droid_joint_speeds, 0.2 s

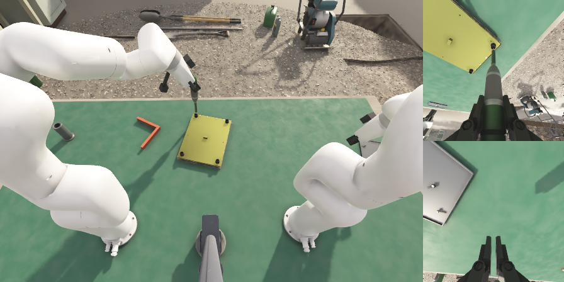R joints -49 -1 4 142 19 41 96, 361 -590 100, 15 15 -98, -40 91 8, 7. L joints 2 6 23 119 25 37 122, 557 62 224, 20 -41 -89, 90 44 0, 29. Camera -90 -1 795, 55 -1 -84, -2 -100 0

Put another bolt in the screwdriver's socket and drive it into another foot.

[-0.07, 0.23, -0.13, -0.23, -0.27, -0.13, 1.16, 0.90, 0.00, 0.00, 0.00, 0.00, 0.00, 0.00, 0.00, 1.00]
